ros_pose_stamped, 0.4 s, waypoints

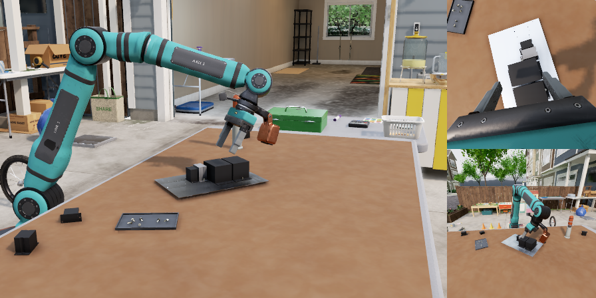R 749 32 114, -38 -33 -86, -65 76 0, 85. Camera 1116 -1372 475, -25 94 -25, 97 26 0
pose: {position: {x: 0.7490, y: 0.0317, z: 0.1143}, orientation: {x: 0.334, y: -0.905, z: 0.092, w: 0.245}}
gripper: {position: 0.0849}

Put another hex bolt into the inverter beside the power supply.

pose: {position: {x: 0.7237, y: -0.0238, z: 0.1149}, orientation: {x: 0.226, y: -0.960, z: 0.040, w: 0.160}}
gripper: {position: 0.0171}
